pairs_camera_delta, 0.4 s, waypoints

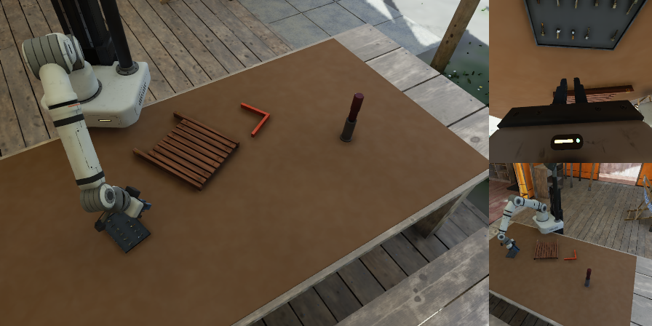R -318 132 1199, 30 18 94, -82 -45 35, 13. Base. Camera 1849, 1 -62 -78

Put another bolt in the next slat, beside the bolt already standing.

position x=-72 y=+60 z=-36 rotation rx=+18.2 ry=+21.4 rz=+0.8 | base forward=+0 left=+0 turn_left=+0.0
